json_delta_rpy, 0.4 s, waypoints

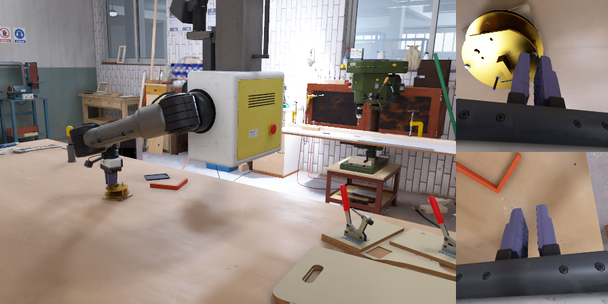R 489 -331 261, -8 3 -100, -35 -94 0, 14. L 604 45 64, 0 0 -100, 97 -25 0, 10. Base. Camera -724 1059 557, 57 -79 -22, -81 -59 1

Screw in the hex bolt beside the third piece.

{"right": {"position": {"x": 0.2, "y": 0.0, "z": -0.2}}, "left": {"position": {"x": 2.0, "y": -0.1, "z": 0.0}, "rotation": {"roll": 0.0, "pitch": 0.0, "yaw": 9.5}}}
